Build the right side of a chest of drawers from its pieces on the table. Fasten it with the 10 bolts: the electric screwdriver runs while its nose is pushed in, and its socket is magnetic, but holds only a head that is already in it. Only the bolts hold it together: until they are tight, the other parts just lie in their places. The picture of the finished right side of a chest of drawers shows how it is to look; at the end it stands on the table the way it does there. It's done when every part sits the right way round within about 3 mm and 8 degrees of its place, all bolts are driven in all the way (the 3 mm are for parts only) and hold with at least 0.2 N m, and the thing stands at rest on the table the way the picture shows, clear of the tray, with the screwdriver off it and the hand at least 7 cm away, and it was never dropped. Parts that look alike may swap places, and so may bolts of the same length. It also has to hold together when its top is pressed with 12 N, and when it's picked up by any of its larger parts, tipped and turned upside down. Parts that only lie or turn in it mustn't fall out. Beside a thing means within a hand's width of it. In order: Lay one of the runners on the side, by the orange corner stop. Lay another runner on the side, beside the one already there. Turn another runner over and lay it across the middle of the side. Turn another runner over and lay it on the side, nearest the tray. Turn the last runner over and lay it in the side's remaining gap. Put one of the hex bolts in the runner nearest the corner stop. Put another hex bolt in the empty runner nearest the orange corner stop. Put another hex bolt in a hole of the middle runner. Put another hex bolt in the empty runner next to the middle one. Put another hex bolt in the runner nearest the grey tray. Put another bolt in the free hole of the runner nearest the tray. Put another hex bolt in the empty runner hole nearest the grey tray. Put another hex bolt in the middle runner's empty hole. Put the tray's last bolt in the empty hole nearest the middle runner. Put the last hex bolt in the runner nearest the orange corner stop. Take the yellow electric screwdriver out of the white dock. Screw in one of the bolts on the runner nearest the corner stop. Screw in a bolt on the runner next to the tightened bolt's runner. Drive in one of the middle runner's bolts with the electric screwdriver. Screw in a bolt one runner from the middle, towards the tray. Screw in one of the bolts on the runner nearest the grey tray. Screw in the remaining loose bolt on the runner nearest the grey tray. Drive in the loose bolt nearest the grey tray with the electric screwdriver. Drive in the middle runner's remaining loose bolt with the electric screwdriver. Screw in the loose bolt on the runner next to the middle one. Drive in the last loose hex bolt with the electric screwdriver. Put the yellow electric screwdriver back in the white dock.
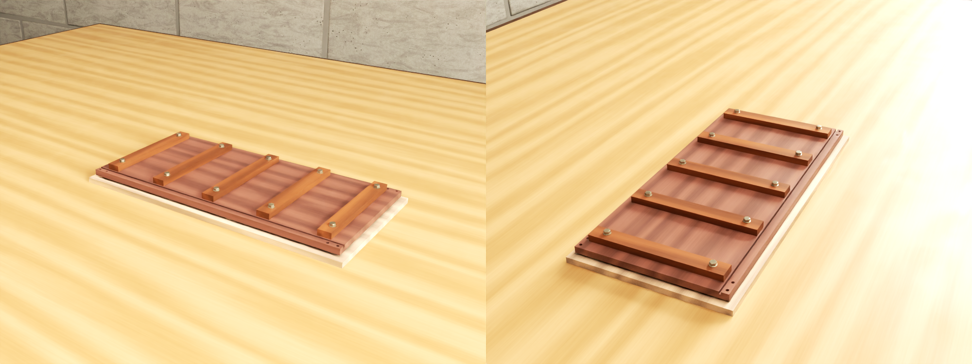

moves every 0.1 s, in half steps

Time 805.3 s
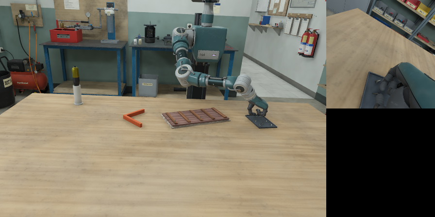C522 R627626546506599515600495495000t518536606i518558608m507543574r490541566l479540559e534585585

R498508506
R502510504
R502510502
R500508502
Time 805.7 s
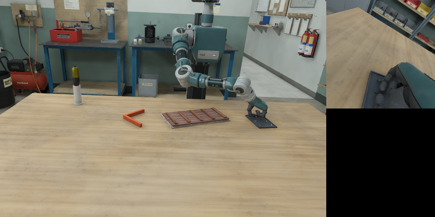C522 R627628546506599515600495495000t518536606i518558608m507543574r490541566l479540559e534586586

R498508502
R500506502
R502506502
R502504502
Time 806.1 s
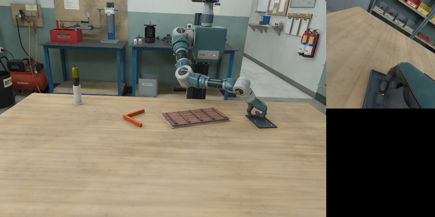C522 R626630546506599515600495495000t518536606i518558608m507543574r490541566l479540559e534587586

R500500502
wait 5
Ri500499500
Rt500504501i501495500
hold
Ri501495499
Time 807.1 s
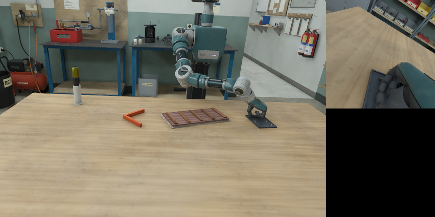C522 R626629546506599515600495495000t518539607i519554608m507543574r490541566l479540559e534587586

Rt500503500i500497500
Rt500503500
Rt500501499i500498499r500500499
Rt500501498m500500497r500500497l500500498
